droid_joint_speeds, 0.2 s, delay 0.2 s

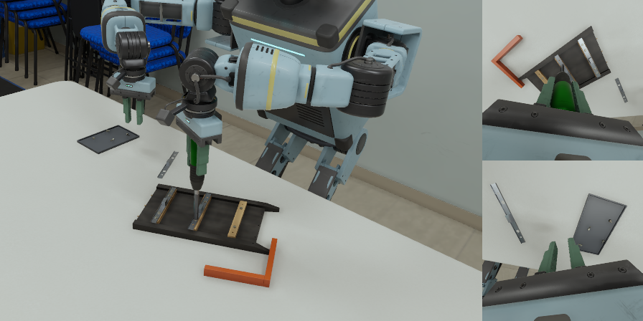R joints 121 61 -96 124 -93 85 -146, 427 -273 848, 0 0 -100, 47 -88 0, 22. L joints 128 22 -93 81 97 -91 40, 575 101 924, 0 0 -100, -33 -94 0, 31. Torso joints 354. Base. Camera 1243 707 1461, -70 -51 -50, -63 77 8

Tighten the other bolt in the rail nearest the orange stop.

[0.00, 0.00, 0.00, 0.00, 0.00, 0.00, 0.00, 0.80, 0.00, 0.00, 0.00, 0.00, 0.00, 0.00, 0.00, 1.00, 0.000, 0.000, 0.000, 0.00]
